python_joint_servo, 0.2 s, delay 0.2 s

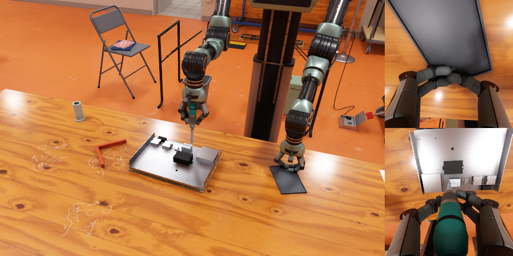R joints 26 -2 74 -2 -98 93, 560 -225 179, 2 -1 -100, -5 -100 0, 19, tips 0 -18 145, 12 20 146, -12 15 145. L joints 31 -9 29 -11 -64 96, 510 159 2, -5 5 -100, -6 -100 -5, 0, tips 0 5 128, 12 -5 129, -12 -4 130. Torso joints 882. Base. Camera 1500 81 827, -78 -26 -57, -32 95 2
right.servo_j([0.447, -0.033, 1.283, -0.035, -1.704, 1.626])
right.gripper.move(0.019)
right.move_thumb(0.000, -0.018, 0.145)
right.move_index(0.012, 0.020, 0.146)
right.move_middle(-0.012, 0.015, 0.145)
left.servo_j([0.550, -0.149, 0.505, -0.193, -1.117, 1.679])
left.gripper.move(0.000)
left.move_thumb(0.000, 0.005, 0.128)
left.move_index(0.012, -0.005, 0.129)
left.move_middle(-0.012, -0.004, 0.130)
torso.move(0.882)
base.move(0.000, 0.000, 0.000)

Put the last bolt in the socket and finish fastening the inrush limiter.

right.servo_j([0.446, -0.034, 1.286, -0.036, -1.706, 1.626])
right.gripper.move(0.004)
right.move_thumb(0.000, 0.005, 0.134)
right.move_index(0.012, -0.004, 0.135)
right.move_middle(-0.012, 0.000, 0.139)
left.servo_j([0.551, -0.149, 0.503, -0.193, -1.117, 1.679])
left.move_thumb(0.000, 0.004, 0.128)
left.move_index(0.012, -0.002, 0.129)
left.move_middle(-0.012, -0.003, 0.130)
